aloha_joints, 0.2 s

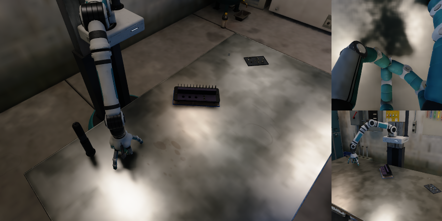R joints 33 67 75 0 38 142, 582 -335 19, -1 0 -100, -100 -9 1, 0, tips 0 -7 132, 89 -29 145, 5 7 133, -6 7 134, -89 -29 145. Torso joints 755. Base. Camera 1119 -578 973, -46 46 -76, 72 70 -1
[0.571, 1.162, 1.317, 0.000, 0.665, 2.479, 0.00, 0.000, -0.007, 0.132, 0.089, -0.029, 0.145, 0.005, 0.007, 0.133, -0.006, 0.007, 0.134, -0.089, -0.029, 0.145, 0.755, 0.000, 0.000, 0.000]

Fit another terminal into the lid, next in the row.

[0.571, 1.162, 1.316, 0.000, 0.664, 2.479, 0.00, 0.000, -0.003, 0.129, 0.089, -0.029, 0.145, 0.004, 0.003, 0.130, -0.005, 0.003, 0.132, -0.090, -0.029, 0.145, 0.755, 0.000, 0.000, 0.000]
